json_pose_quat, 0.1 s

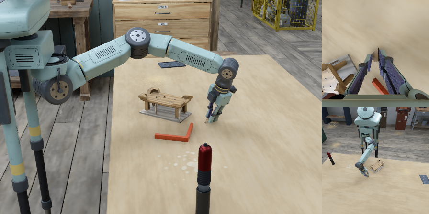R 827 160 31, -17 30 -94, 48 -81 -35, 19. Base. Camera 518 -1359 760, 6 91 -41, 100 -7 0
{"arm": {"position": [0.827, 0.160, 0.031], "rotation": [0.169, -0.950, -0.259, 0.045], "gripper": 0.019}, "base": [0.000, 0.000, 0.000]}

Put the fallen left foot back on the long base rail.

{"arm": {"position": [0.827, 0.161, 0.037], "rotation": [0.146, -0.954, -0.260, 0.040]}}
